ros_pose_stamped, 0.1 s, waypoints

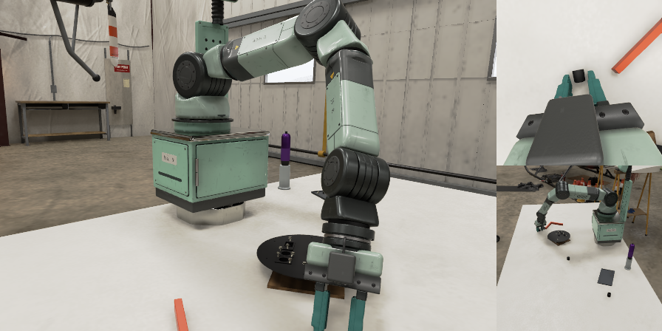R 573 -214 779, 19 -38 -90, -89 -46 1, 33. Camera 806 -572 1091, -74 65 -19, 66 75 2
pose: {position: {x: 0.5726, y: -0.2139, z: 0.7790}, orientation: {x: 0.835, y: -0.504, z: 0.187, w: 0.116}}
gripper: {position: 0.0331}

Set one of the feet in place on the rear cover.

pose: {position: {x: 0.5727, y: -0.2137, z: 0.7794}, orientation: {x: 0.838, y: -0.502, z: 0.184, w: 0.110}}
gripper: {position: 0.0001}
